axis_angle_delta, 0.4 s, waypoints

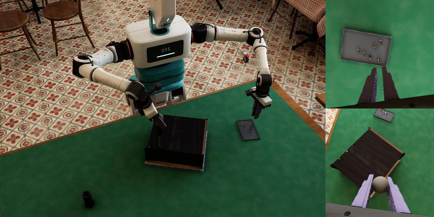R 513 -167 1067, 0 41 -91, 100 1 0, 33. L 453 423 823, -1 -1 -100, -100 -5 1, 14. Base. Camera 1446 -502 2160, -66 24 -71, 36 93 -2

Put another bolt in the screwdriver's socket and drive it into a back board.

right position: 0.0 0.1 0.1; rotation: 0.63 -0.60 0.50 0.2; gripper: 0.1
left position: -0.2 0.2 -2.3; rotation: 0.80 -0.60 0.00 0.8
base: 0.0 0.0 0.0
